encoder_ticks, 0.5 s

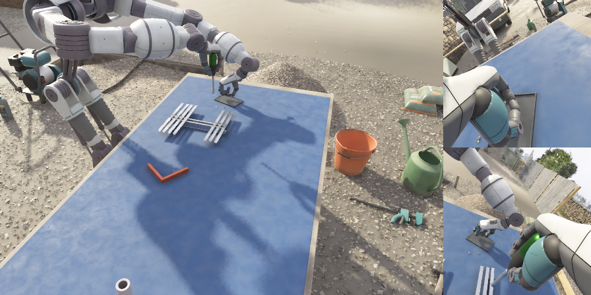R joints 121 43 -104 99 115 -35 -28, 744 -22 328, 9 18 -98, 32 93 20, 21, tips 21 36 153, 34 76 155, 9 77 154. L joints 91 33 -91 54 104 -103 -147, 721 313 18, -3 0 -100, 98 19 -3, 0, tips 24 -51 133, 28 -66 135, 9 -55 84. Torso joints 490. Base. Camera 1231 -1426 968, -24 77 -59, 95 31 2
3420,2539,866,3175,3354,1647,1734,21,21,36,153,34,76,155,9,77,154,3087,2425,1010,2668,3231,876,371,0,24,-51,133,28,-66,135,9,-55,84,490,0,0,2048

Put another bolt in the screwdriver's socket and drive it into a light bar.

3421,2539,866,3175,3354,1647,1735,6,25,64,144,31,61,150,9,66,149,3096,2452,1043,2705,3263,882,511,0,25,-53,132,29,-64,134,9,-55,83,490,0,0,2048
